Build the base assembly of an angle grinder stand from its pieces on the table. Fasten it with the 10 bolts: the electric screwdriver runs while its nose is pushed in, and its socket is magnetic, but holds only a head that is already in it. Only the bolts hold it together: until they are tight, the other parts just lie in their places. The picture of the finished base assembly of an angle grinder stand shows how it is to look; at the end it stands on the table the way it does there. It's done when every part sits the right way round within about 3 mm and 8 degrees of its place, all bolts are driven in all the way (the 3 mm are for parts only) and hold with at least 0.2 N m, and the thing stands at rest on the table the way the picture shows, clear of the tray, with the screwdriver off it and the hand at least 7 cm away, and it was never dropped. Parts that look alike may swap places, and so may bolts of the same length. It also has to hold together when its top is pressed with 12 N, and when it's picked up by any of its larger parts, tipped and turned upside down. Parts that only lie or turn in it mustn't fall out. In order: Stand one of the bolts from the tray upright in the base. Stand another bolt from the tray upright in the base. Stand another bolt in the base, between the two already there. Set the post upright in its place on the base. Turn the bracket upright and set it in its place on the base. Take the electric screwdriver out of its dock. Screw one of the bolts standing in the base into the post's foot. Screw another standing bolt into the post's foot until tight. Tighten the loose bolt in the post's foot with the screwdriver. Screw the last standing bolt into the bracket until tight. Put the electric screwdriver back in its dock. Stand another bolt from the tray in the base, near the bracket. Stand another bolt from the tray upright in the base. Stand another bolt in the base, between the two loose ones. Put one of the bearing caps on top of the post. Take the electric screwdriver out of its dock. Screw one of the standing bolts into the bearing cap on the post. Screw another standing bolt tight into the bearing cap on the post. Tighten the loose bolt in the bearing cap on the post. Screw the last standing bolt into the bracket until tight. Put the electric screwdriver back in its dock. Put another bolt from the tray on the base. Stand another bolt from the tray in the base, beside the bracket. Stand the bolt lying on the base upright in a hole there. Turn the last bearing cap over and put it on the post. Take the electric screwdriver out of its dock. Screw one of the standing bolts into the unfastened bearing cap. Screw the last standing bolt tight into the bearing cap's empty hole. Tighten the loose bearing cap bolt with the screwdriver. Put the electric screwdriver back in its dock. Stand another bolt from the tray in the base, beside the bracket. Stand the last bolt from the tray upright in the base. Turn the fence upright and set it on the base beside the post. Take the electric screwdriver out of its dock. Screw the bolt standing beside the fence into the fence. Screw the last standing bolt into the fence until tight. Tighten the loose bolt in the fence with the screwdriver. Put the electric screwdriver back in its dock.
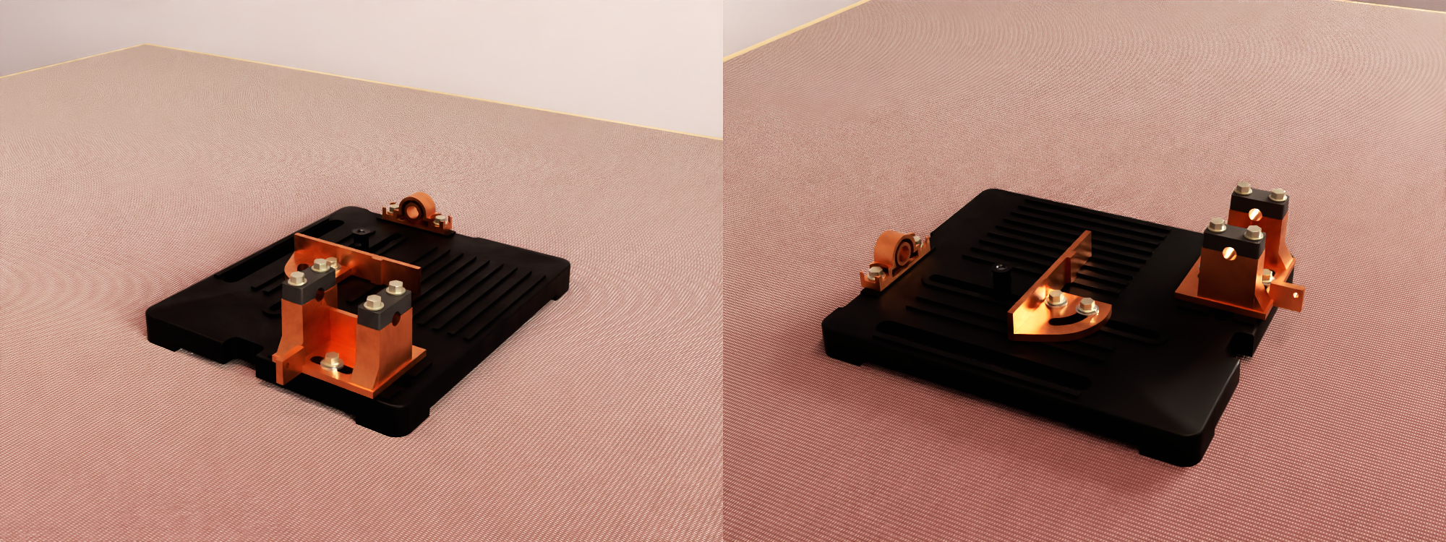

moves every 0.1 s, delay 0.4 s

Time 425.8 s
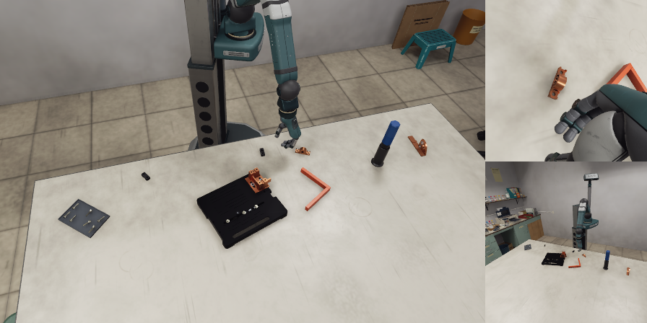C549 R538743490460589522564545438025t515527625i524567625m507567625e520614546

R502500501494516492500
R502500501494516492500
R502500501495515491500
R502500501495515491500
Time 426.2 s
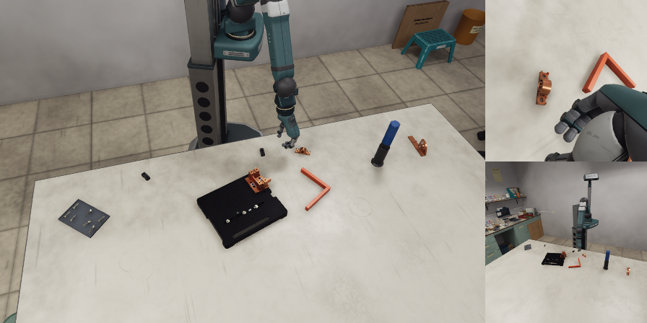C549 R540743490474594522552533421025t515527625i524567625m507567625e519612548

R502500500495515491500
R501500500495515490500
R501500501495515490500
R502501502495514489500
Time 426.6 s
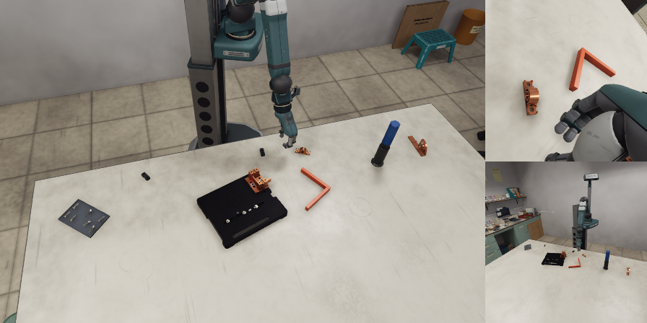C549 R542743490492598518533519408025t515527625i524567625m507567625e518610549

R502501502495514489500
R502501501495514489500
R502501500495513488500
R502501501496513488500
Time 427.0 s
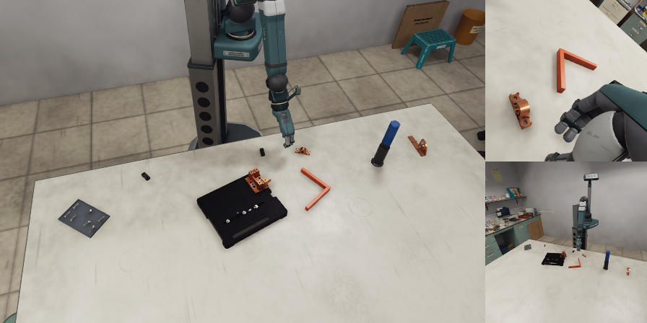C549 R543743490508599512517510402025t515527625i524567625m507567625e518610549

R502501502496513488500
R502501502496512487500
R502501501496512487500
R502501500496512487500
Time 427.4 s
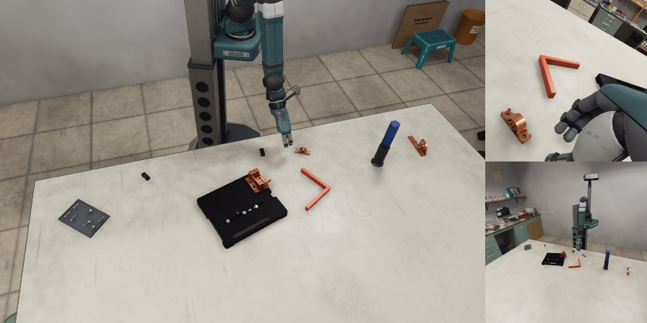C549 R544743490525597502499502400025t515527625i524567625m507567625e518611548

R502502501496511486500
R502502501496510487500
R502502501497508489500
R501502501498506492500
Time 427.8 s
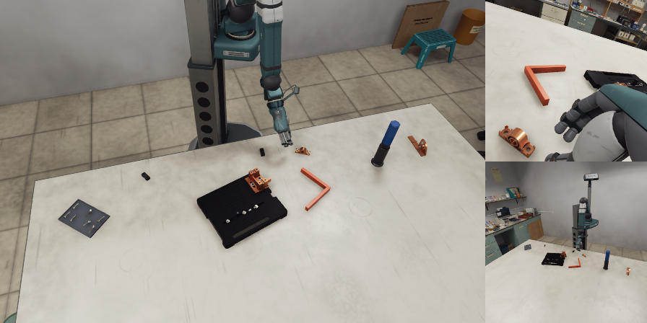C549 R546743490542590491481499402025t515527625i524567625m507567625e519613546

R501501501499504494500
R500500500
hold
hold
